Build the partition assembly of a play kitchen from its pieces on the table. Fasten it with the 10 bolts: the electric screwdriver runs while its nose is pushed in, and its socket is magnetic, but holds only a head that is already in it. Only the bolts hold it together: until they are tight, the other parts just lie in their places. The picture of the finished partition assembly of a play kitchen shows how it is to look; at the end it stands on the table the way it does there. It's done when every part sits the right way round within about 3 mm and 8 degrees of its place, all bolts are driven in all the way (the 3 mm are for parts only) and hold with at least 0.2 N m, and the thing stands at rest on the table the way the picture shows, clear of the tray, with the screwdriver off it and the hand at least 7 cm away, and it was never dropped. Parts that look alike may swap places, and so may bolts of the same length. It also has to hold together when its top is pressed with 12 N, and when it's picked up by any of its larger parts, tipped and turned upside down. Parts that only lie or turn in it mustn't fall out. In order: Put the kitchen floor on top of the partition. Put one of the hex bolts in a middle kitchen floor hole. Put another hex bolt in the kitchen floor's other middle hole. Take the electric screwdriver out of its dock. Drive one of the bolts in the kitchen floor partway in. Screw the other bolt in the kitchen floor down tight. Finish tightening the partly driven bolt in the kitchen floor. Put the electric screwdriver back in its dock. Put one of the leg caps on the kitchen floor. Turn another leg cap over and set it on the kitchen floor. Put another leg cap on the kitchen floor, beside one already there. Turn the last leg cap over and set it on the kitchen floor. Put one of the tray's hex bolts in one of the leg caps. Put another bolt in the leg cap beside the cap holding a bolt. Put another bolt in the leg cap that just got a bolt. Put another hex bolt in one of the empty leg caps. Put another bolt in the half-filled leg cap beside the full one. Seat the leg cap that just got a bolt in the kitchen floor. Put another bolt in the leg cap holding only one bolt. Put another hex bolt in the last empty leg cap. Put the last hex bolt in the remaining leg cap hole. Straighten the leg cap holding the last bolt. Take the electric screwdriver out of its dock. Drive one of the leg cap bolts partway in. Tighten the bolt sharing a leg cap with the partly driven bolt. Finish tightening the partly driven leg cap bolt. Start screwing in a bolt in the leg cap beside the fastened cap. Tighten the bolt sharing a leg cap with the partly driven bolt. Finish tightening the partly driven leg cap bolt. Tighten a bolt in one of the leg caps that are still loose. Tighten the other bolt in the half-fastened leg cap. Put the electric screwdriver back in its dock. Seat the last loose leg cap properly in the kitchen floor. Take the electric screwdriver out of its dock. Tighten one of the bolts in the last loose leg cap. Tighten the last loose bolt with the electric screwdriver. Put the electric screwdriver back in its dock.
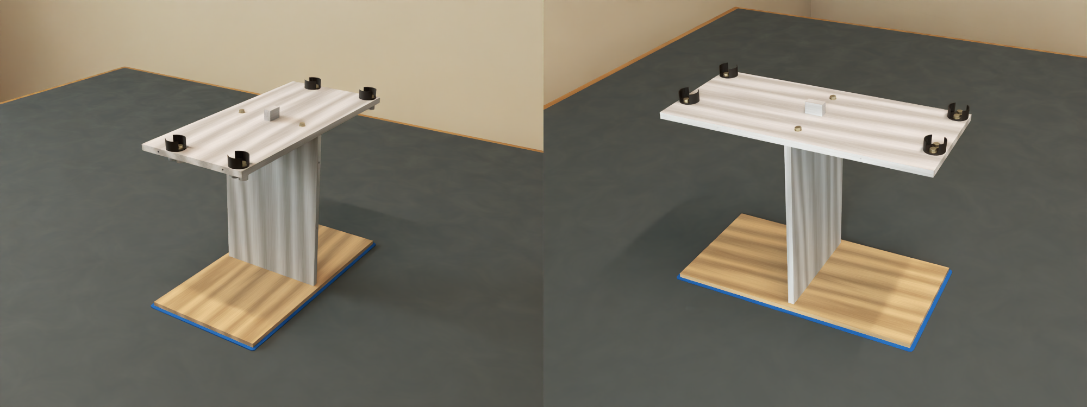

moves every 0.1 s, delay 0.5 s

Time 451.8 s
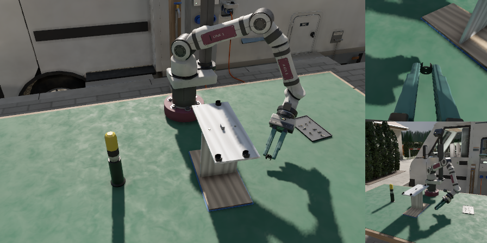C535 R572680447459558429414502551019

hold
hold
hold
hold
hold
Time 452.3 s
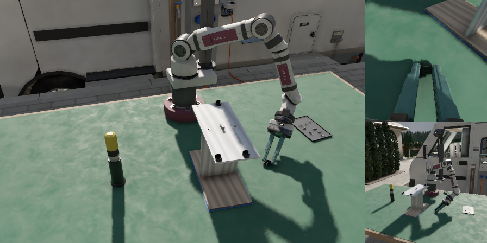C535 R572685447460558429413501549019

hold
hold
hold
hold
R500500500499500500514
R500500500499500500510
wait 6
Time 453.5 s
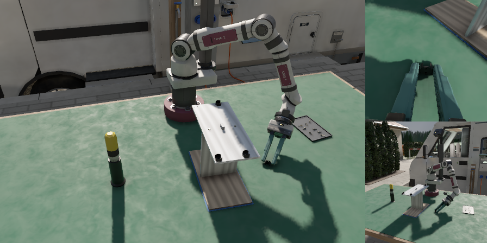C535 R572685447460557429413501550029

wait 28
R499500500502500499500
R499500500505500498500
R500500500508500495500
R500501499514500492500
R499501499520500489500
R499501500524500487500
R499501500526500485500
R500501500525500485500
R500500499524500486500
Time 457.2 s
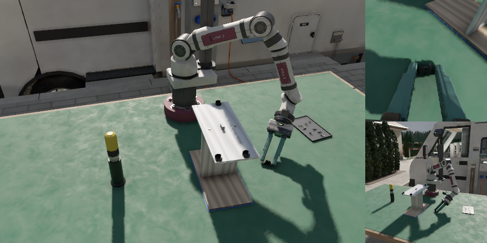C535 R572685447462564433413501549029

R500500499523500487500
R500501499523501487500
R500501499524501486500
R501500500524500485500
R501500500523499486500
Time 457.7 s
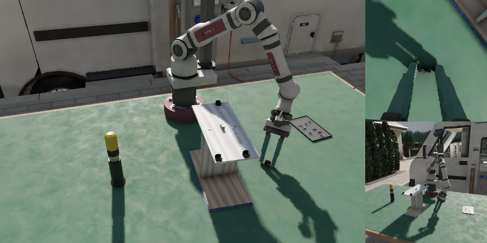C535 R572686447481592467413500550029

R501500500519499489500
R500500500513500492500
R500500500508500495500
R500500500504500497500
hold
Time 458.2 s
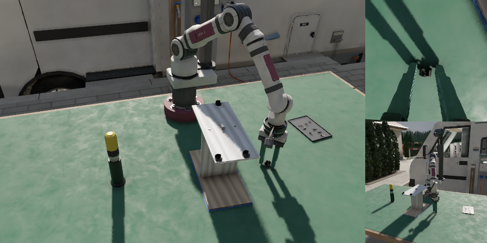C535 R572686447505599509414500550029

hold
hold
hold
hold
hold
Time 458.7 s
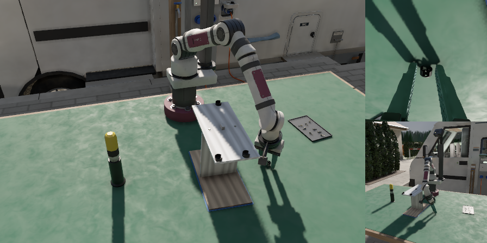C535 R572685446518593531413500550029

hold
hold
R500500500500500501500
R500501501501500502500
R500502501
R500501500
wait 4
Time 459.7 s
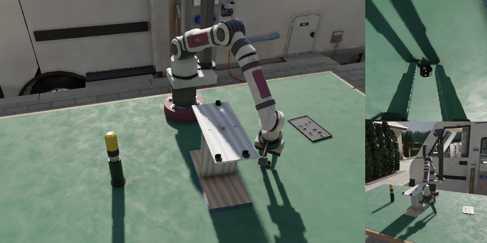C535 R572686447517593532413499550029

hold
hold
hold
R500500500500500500471
hold
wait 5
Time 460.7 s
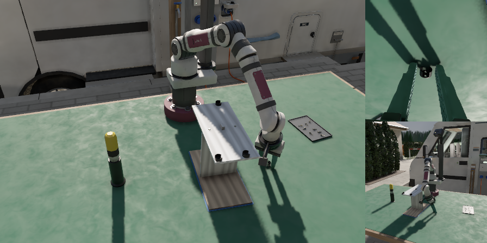C535 R572686447517593532413499550026

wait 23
R500498500
R500495500
R501490500
R502484502500501501500
R503475506502504502500
R504467510503508503500
R505461514505514506500
R505458518508520508500
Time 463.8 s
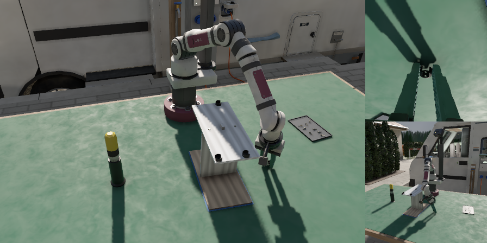C535 R572685447517593531413499550018

R504457520510525510500
R501458519511529511500
R497461516512531512500
R494465514513531512500
R491470511514531511500
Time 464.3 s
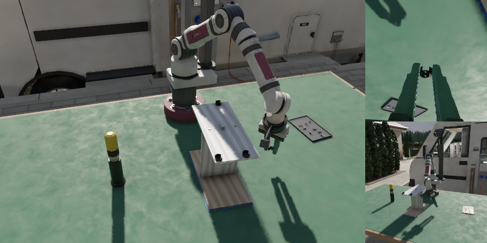C535 R574670450516593532421493560018

R488474509514531511500
R486477508515531511500
R483480507515531511500
R481482506516530511500
R480484505517530511500
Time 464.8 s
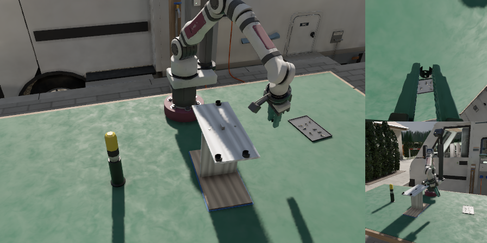C535 R574648459517590540466467588018

R479486503517530510500
R477488503518529510500
R474489502519529509500
R473490500519529509500
R471492499520528508500
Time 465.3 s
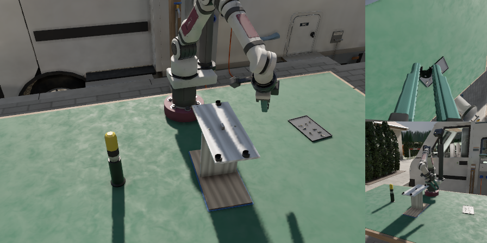C535 R566636463527582550525444579018

R470493500521528507500
R470494500522527507500
R469494500522527506500
R469495499523527505500
R469496499524526504500
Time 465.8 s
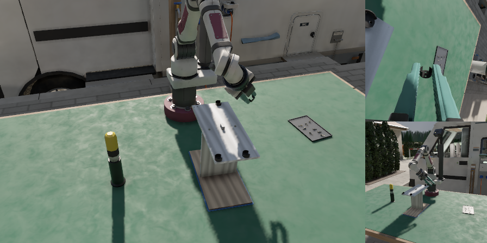C535 R552629464546569556570433526018

R468497499525525503500
R468498499525525502500
R469499499526524500500
R470499498526524498500
R474502499525523497500
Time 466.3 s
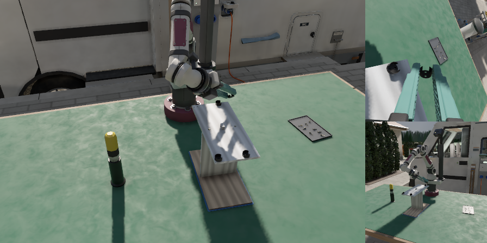C535 R537626463566555552574442467018

R478506500524521497500
R483510500521517497500
R489513500516513497500
R494515500510508498500
R498515500505504499500
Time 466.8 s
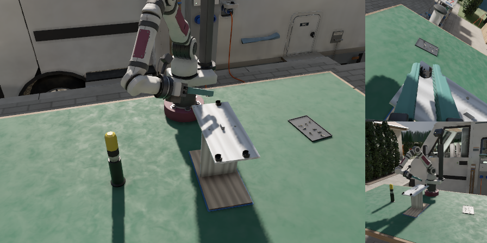C535 R520625463586534537547471417018

R499511500502502500500
R499507500
hold
R500501500
hold
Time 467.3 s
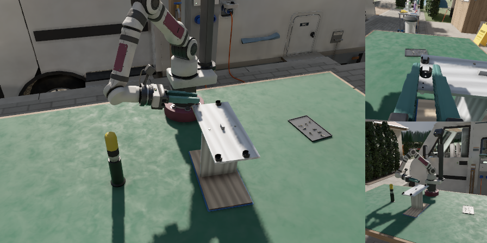C535 R512632462596518519520501402019

hold
hold
hold
hold
hold
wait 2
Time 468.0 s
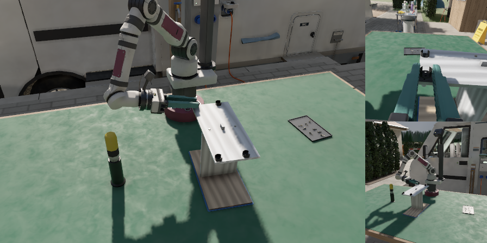C535 R512634462597518518518502402018

hold
hold
hold
hold
R500502501
R500503501
hold
R499502500
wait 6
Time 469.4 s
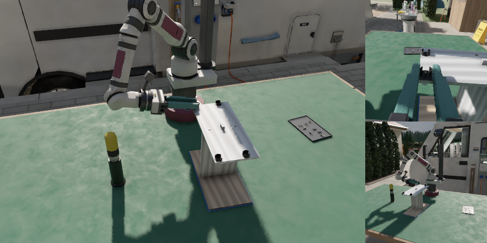C535 R512635463597518518518502402018

hold
hold
hold
hold
R500500500500500500514
R500500500500500500510
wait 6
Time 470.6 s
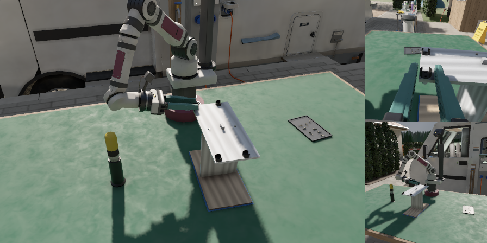C535 R512636463597518518518502402030

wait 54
R499498500
R498496500
R497493500500499501500
R497490500500497502500
R501487501499492504500
R506487503498487508482
R515489505497481512500
R523492507496476515500
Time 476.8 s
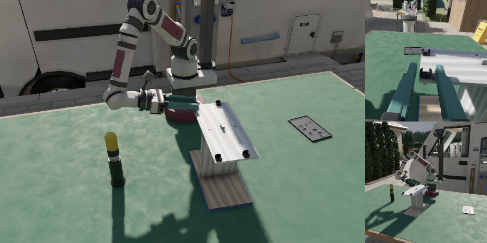C535 R511635463597518518518502402028

R531496509495473517500
R536499510494473517500
R539501509492474516500
R540503507490474515500
R542505506488475514500
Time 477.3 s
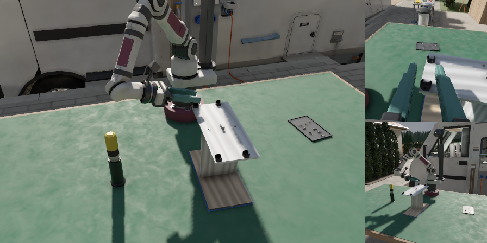C535 R515628464585534540541503409014

R543507506487476513500
R544509506486477511500
R545511506485478509500
R545514505485478507500
R546516505484479505500
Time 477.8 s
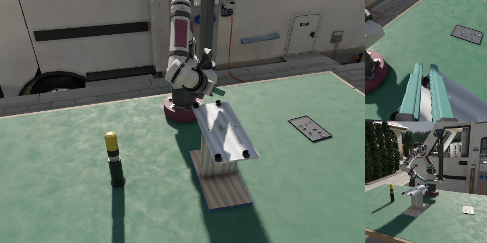C535 R533628469547561564576510435010

R546518505484480503500
R546519503484481501500
R546521504485482499500
R545523506486483498500
R543525508487485496500
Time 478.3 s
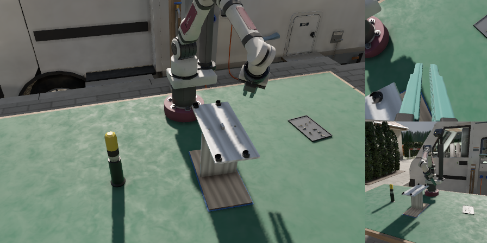C535 R557633472503583556594516471010

R543527509488486495500
R543529510490487494500
R543531512491488493500
R542532514492489492500
R542531517494489492500
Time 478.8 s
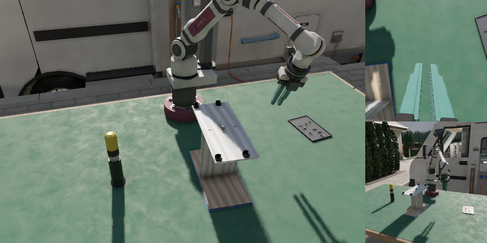C535 R584645475483595526599516505010

R539531518495490492500
R536532518496492493500
R529533516498494494500
R522533514499495495500
R513529509499497496500
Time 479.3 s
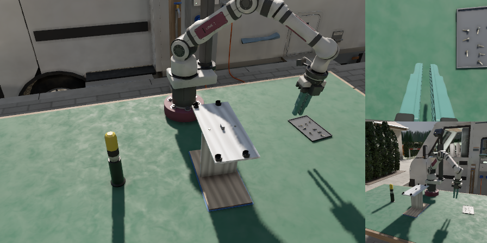C535 R606661482489599506596509525010

R506524504
R502518501
R501512500
R500506500
hold
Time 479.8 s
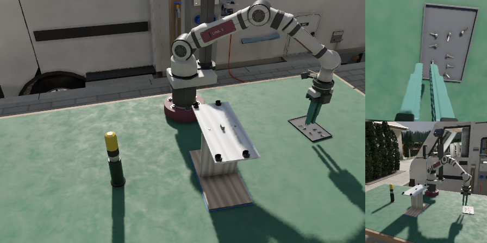C535 R622677491498600499593502538010

hold
hold
hold
hold
hold
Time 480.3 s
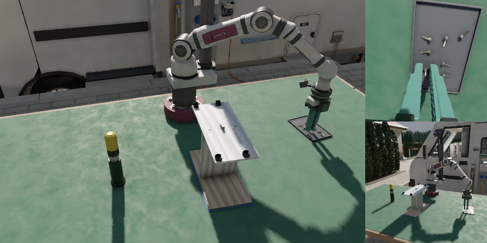C535 R623684492499600499593501538010

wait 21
R500502500500499500500
R499506500500497500500
R499507500
R500505500
hold
hold
hold
hold
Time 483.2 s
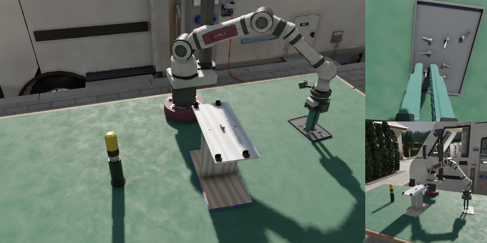C535 R623685492500600499592501539010

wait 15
R500500500500500500489
hold
hold
hold
hold
hold
hold
hold
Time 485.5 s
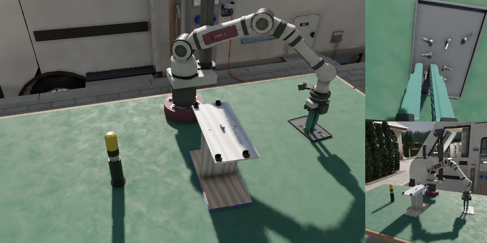C535 R623686492500600499592501540006

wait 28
R500499500
R500497500
R499492500
R496485500
R491479500501500501500
R484472499501502503500
R476468498501504506500
R467466497502507508500
R461466496504509510500
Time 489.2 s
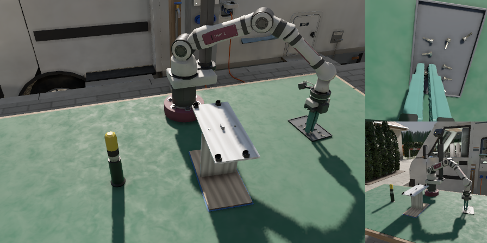C535 R623685492500600499592500540006

R459465495505511512500
R458465495506512512500
R458466496508513512500
R458467495510514512500
R458469494511516511500
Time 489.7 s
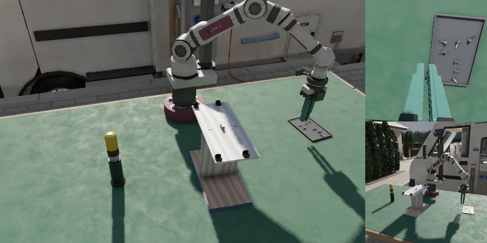C535 R612670491494600501594505535006

R457470493513518510500
R457471492515519508500
R457473490517521506500
R458475489518523504500
R459478488518524501500
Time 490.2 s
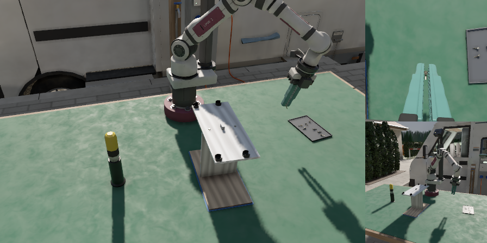C535 R590651488478596517597520514006

R459480488518526498500
R460483488517527495500
R462487488516526492500
R462490487515526490500
R463491486513527489500
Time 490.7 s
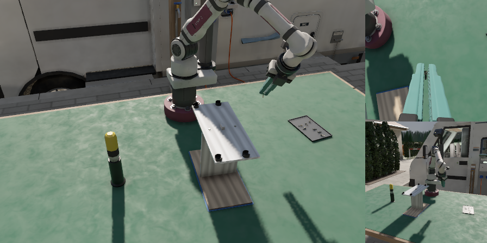C535 R565635482484583554594530482006

R463493486510528488500
R463494486508528486500
R464495486506528485500
R465496486505529485500
R466498486503529485500
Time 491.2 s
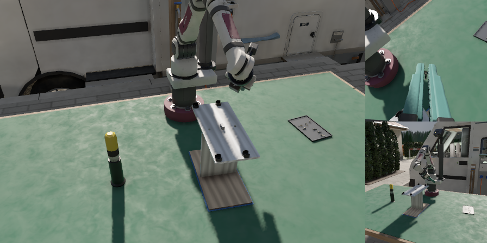C535 R544627476528562573580528446006

R468500487501530484500
R472503488499528486500
R479508491498523489500
R485512494499518492500
R492514497499511495500
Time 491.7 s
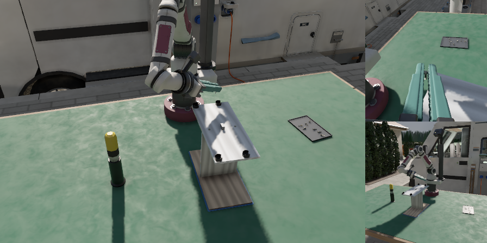C535 R525624468578538550547518414006

R497513499499505498500
R499510500
R499508500500501500500
R500505499
R500503500
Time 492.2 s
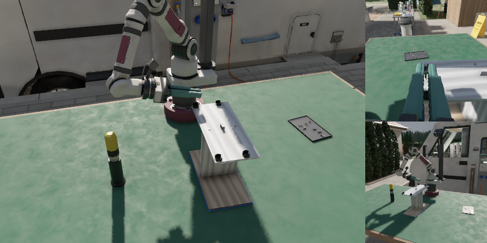C535 R514627463597519513511511401006

R500501500
hold
hold
hold
hold
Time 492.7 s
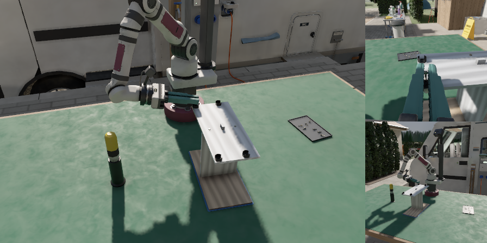C535 R513632463598517508506510401006

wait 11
R501501500
R501502500501500501500
R500501500501500502500
R500500500
hold
hold
hold
hold
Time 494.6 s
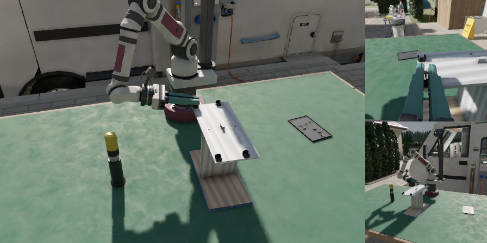C535 R513633463598518508506511401006

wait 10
R500502500
hold
R500501500
hold
hold
hold
hold
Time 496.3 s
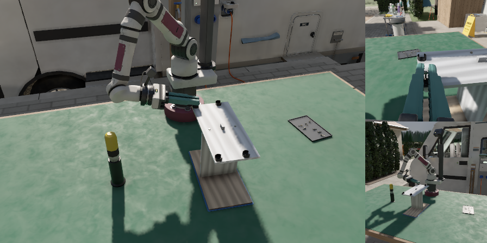C535 R513633463598518508506511401006

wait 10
R500500500500500500515
R500500500500500500504
hold
hold
hold
hold
hold
hold
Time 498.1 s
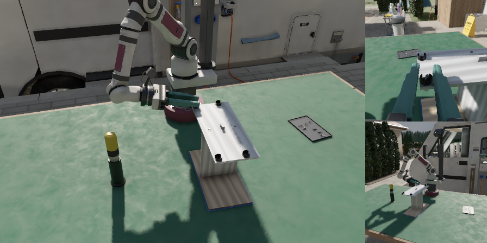C535 R513633463598519508506511401020

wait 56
R499499500
R499496500
R498493499500499500500
R498490500499497501504
R502488502497493503500
R508489505494487505500
R516492508490480508497
R524496510488475509500
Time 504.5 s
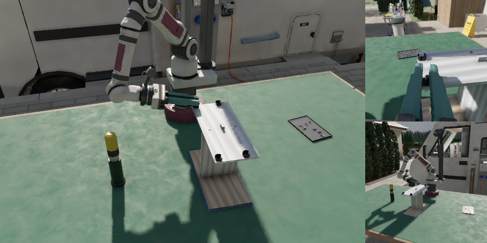C535 R513633463598519508506511401010

R531500512486471509500
R536504514484470509500
R539507515484470508500
R541510515484469506500
R542512515483469504500
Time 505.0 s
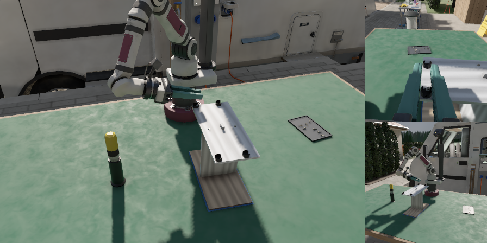C535 R516627465593528525525503403014

R543512514483470503500
R544513513483470502500
R544514514483470501500
R544515514484470500500
R544516513484471499500
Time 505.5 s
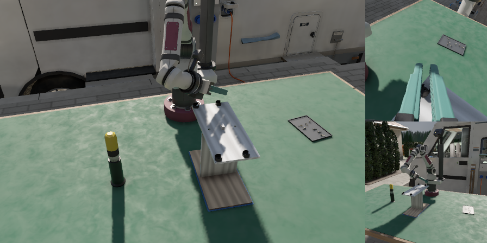C535 R538631473557556560578486439011

R544518513485472497500
R543519513486472496500
R543521512486472496500
R544522511486471495500
R545523510487472494500
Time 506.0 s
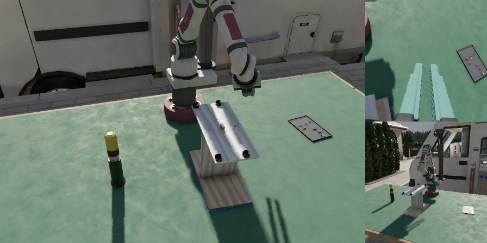C535 R559637480522575563597479491011

R546523509487472493500
R547524508488472492500
R548524508489472492500
R548525509489472492500
R547527510489471491500
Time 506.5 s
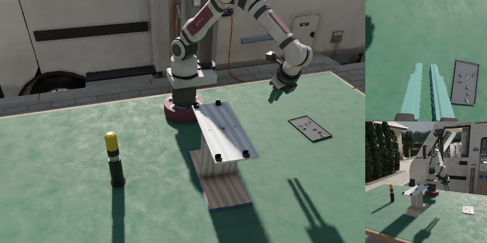C535 R583648487495589545585480549011

R543528509490471490500
R539529507491472490500
R531531505492476491500
R522532503494481492500
R513529501496488494500
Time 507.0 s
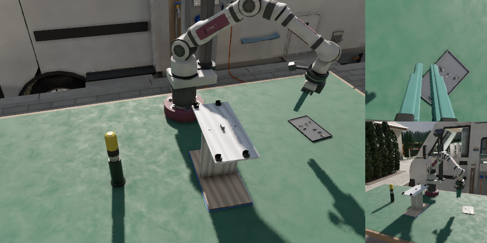C535 R608660492488597520545487588011

R505524500498494497500
R501518500
R500511500500499499500
R500506500
hold
